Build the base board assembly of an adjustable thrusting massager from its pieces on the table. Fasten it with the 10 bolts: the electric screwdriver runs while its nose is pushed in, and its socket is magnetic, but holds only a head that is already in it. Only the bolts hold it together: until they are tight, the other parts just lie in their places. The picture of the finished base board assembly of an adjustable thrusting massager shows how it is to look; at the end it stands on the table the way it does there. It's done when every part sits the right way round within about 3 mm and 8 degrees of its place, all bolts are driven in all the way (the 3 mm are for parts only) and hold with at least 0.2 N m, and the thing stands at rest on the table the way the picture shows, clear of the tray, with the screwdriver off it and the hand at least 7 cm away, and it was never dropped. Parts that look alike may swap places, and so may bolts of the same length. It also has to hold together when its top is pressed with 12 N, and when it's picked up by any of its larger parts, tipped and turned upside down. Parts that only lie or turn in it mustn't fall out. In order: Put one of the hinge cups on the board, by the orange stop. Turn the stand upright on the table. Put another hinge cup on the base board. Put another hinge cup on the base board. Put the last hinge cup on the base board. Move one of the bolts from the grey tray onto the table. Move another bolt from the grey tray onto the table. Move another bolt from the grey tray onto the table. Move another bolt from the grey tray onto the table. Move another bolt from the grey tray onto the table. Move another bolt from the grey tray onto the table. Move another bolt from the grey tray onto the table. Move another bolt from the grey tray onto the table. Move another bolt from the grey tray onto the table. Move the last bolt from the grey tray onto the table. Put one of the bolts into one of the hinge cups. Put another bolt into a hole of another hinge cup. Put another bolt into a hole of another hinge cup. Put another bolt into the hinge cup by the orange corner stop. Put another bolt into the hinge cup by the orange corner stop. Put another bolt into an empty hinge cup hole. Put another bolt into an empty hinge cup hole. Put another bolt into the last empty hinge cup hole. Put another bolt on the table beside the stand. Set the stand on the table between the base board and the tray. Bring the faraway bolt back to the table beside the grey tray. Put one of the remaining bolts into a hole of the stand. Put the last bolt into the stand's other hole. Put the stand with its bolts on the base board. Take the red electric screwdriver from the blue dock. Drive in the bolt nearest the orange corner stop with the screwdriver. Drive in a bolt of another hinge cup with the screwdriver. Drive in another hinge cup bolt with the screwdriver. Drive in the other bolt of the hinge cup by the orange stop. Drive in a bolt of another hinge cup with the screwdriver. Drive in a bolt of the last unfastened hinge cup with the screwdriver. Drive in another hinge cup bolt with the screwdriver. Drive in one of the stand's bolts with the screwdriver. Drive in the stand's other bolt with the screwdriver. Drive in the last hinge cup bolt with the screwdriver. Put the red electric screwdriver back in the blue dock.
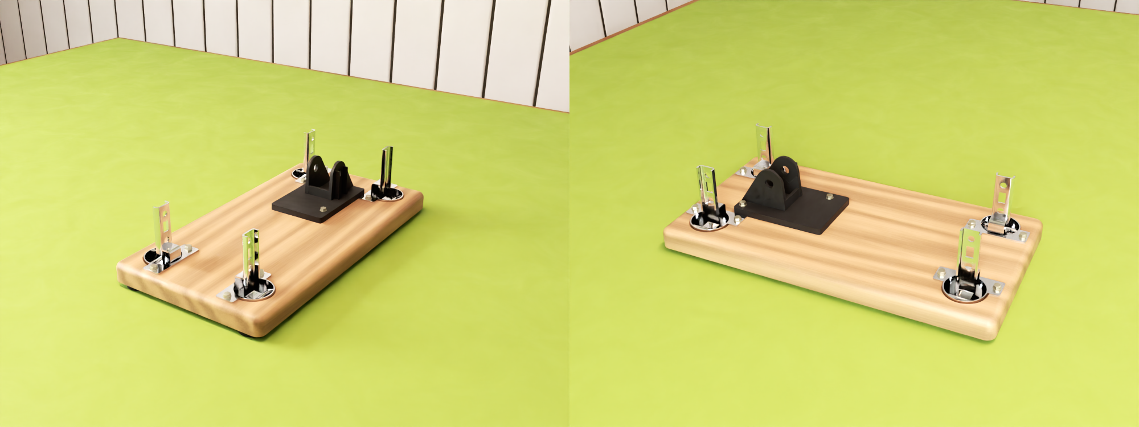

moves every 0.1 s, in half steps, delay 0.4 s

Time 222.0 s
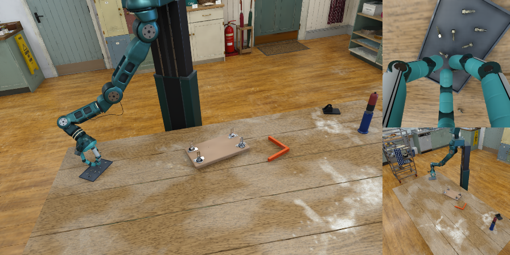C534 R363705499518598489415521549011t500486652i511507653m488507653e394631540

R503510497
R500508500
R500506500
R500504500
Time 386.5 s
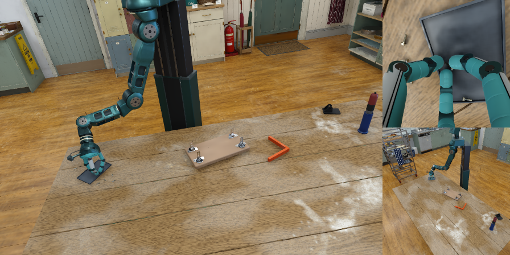C534 R366709487505598480476521595011t500487652i512507652m488507652e416645546

Rt500505500m504498500
Rt500503500i498499500m502499500
R502504499t500505497i494497497m506497497
Rt500510494i488493493m512493493
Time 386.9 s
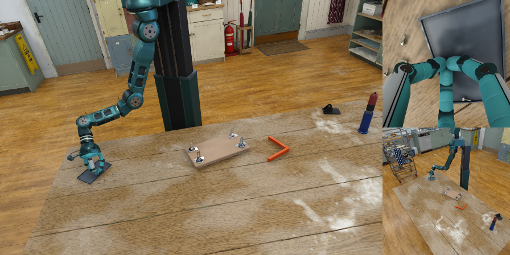C534 R366710487505598480476521595001t500491652i508504652m492505652e416645547

Rt500515491i482490488m518490488
hold
hold
hold
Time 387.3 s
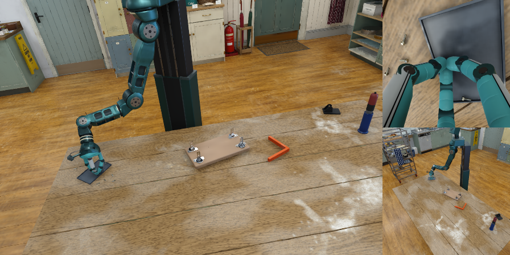C534 R366709487505598480476521595000t500493653i507504653m493504653e416645547

R500498500
R500494500
R500486500
R499478504
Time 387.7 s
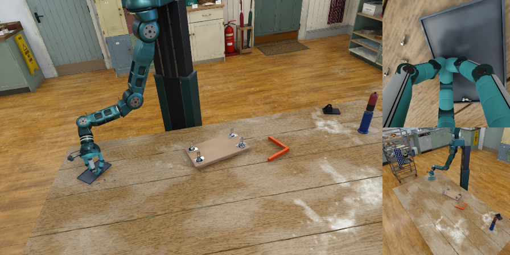C534 R366710487505598480476521595000t500493653i505503652m495503652e416645547

R498470520
R499470530
R499482519t500515492
hold
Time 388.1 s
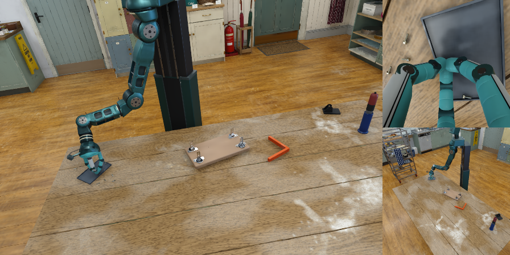C534 R366708487505598480476521595000t500493653i505503652m495503652e416645547

R500500500
hold
hold
hold
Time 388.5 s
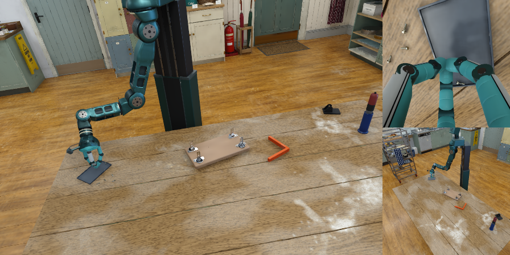C534 R366703491505598480476521595000t500493653i505503652m495503652e418646549

hold
hold
hold
hold
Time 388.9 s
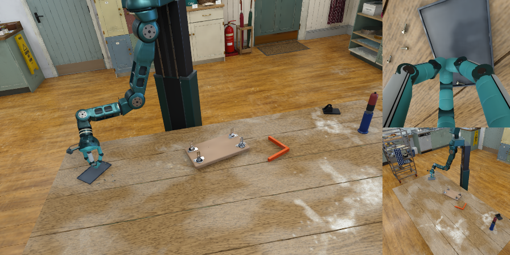C534 R366703491505598480476521595000t500493653i505503652m495503652e418646549

R494500502500502500500
R489498505
R471494513504506501500
R449492519507510502500
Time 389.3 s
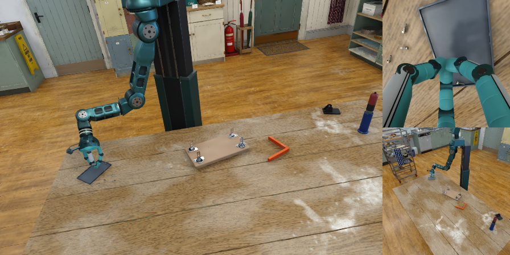C534 R366703491505598480476521595000t500493653i505503652m495503652e418646549

R436500524509514502500
R433510527509514502500
R437516525507512502500
R444522523507512502500
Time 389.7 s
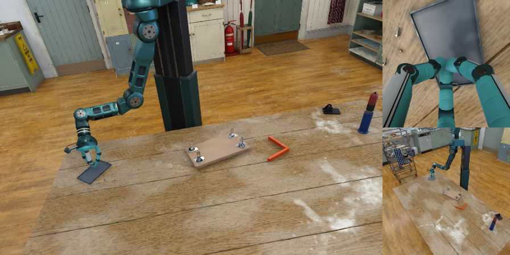C534 R361702493504598482479519596000t500492653i505503652m495503652e416645549

R459522517507510502500
R474516512
R487514506502502501500
R494514502501502502500
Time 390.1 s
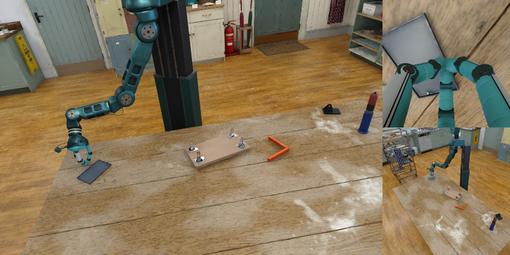C534 R347705499502599487488513598000t500492653i505503652m495503652e406641548

R498514501
R500510500
hold
R500500500
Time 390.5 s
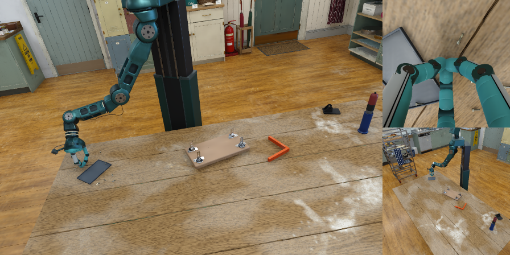C534 R342709501501599490492510599000t500492653i505503652m495503652e400637547

Rt500512493i487493491m512493491
Rt500504497i496498497m503498497
Rt500496499i505503500m495503500
Rt500494500i507504501m493504501
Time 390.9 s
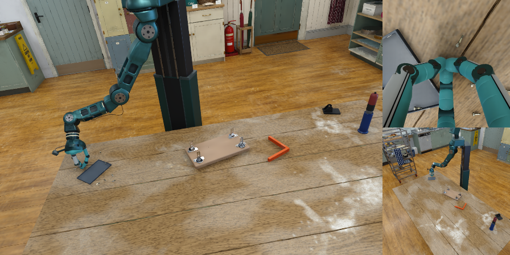C534 R342710501500599490492510599000t500492653i505503652m495503652e400637547

hold
hold
hold
hold
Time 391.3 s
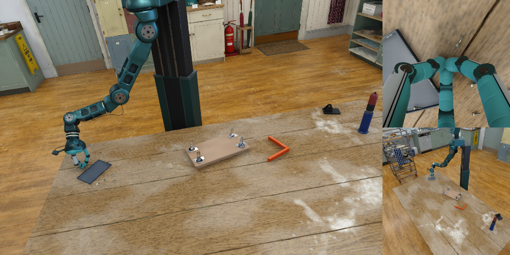C534 R342710501500599490492510599001t500490652i507504651m493504651e400637547

R500496500
R500492500
R503482511
R504472526
R503476524
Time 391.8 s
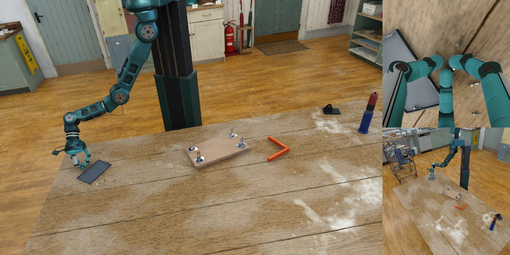C534 R342710501500599490492510599011t500486653i512507653m488507652e400637547

R501490510
R501500502
hold
hold
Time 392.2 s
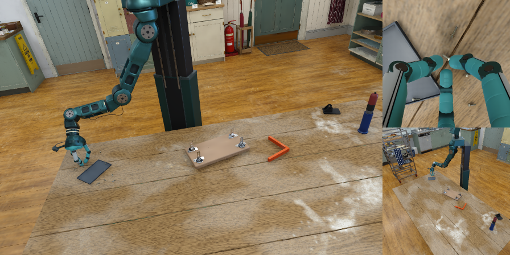C534 R342706505500599490492510599011t500486653i512507653m488507652e402639548

hold
hold
hold
hold
